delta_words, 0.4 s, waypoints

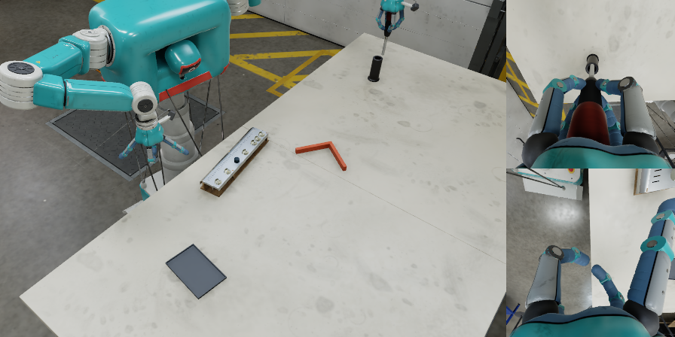R -291 953 1021, 0 100 0, 8 0 -100, 10, tips 0 -11 111, 97 0 108, 0 12 111, -93 0 111. L 511 853 1634, 4 100 2, 3 2 -100, 22, tips 0 19 121, 18 0 122, 0 -17 121, -18 0 121. Base. Camera 1091, 0 70 71, 100 0 0

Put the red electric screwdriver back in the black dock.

R left 1 up 1 away 1 tipaway 0t500500500i500500500m500500500r497500497 L left 10 down 40 away 10 tipaway 0 close 14t500479487i468500477m500531478r532500476 B501500500
